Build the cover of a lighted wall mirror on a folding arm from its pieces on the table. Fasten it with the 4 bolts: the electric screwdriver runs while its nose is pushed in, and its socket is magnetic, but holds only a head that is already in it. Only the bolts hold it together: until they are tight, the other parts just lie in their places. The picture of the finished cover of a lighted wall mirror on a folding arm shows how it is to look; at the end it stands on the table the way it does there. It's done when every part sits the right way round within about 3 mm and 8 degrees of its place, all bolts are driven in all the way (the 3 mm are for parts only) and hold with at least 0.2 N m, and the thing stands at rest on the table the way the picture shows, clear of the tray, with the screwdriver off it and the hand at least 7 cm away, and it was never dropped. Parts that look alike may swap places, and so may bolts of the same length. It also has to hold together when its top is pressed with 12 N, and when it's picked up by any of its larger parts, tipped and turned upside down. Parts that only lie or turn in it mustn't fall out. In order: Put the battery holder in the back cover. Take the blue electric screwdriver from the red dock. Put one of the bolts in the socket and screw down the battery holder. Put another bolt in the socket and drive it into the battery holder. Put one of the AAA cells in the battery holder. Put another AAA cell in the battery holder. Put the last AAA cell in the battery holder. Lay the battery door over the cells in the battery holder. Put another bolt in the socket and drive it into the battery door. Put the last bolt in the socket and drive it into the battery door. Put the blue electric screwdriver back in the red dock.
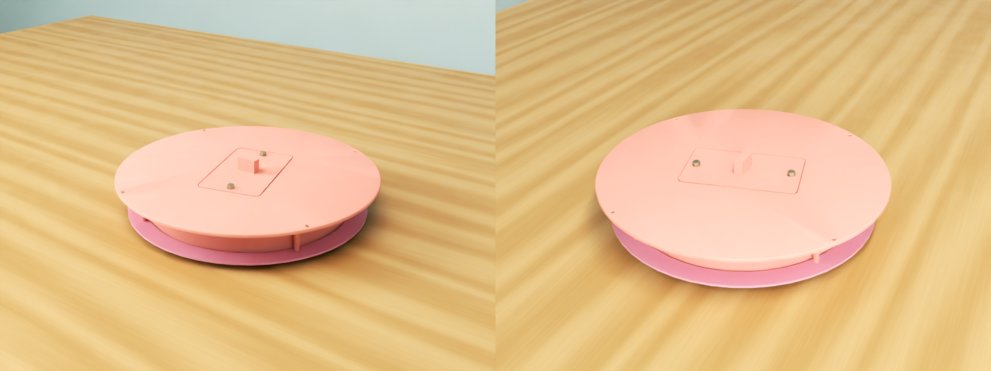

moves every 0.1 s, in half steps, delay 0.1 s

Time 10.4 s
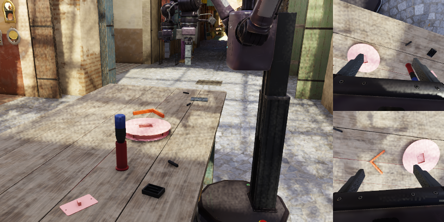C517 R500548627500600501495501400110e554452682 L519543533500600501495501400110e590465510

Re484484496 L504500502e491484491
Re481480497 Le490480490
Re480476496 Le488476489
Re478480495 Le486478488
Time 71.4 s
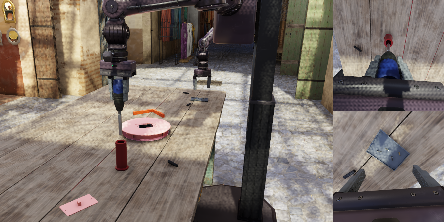C517 R558614729500600500582500557093e606487739 L459569490500600500404500526037e531485487

R513544500497496501460
R514548503499498502460
R517546502500498500460e474518502
R513534500500498500460
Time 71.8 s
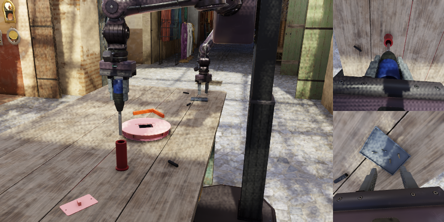C517 R560624729500600499581500559037e599490740 L459569490500600500404500526037e531485487

R511520501499498502472
R504508502
R504504500500500500500
hold
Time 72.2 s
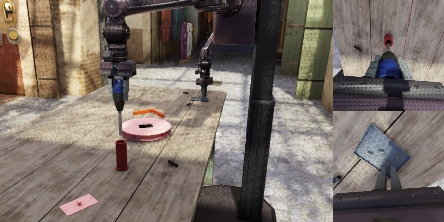C517 R561627729500600499580501559008e597492740 L459568490500600500404500526037e531485487

hold
hold
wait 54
R500500500
R500504500
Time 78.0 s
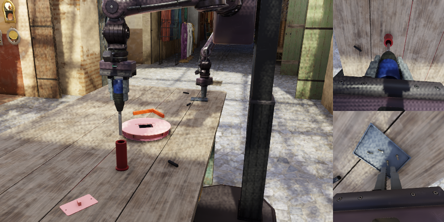C517 R561627729500600499580501559008e597492740 L459569490500600500404500526037e531485487

R499508502
R501510503
R501512503
R501512503
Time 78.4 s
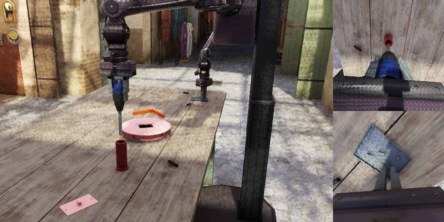C517 R561629729500600499580501559008e595493740 L459569490500600500404500526037e531485487

R501512503
R503512504
R502510501
hold
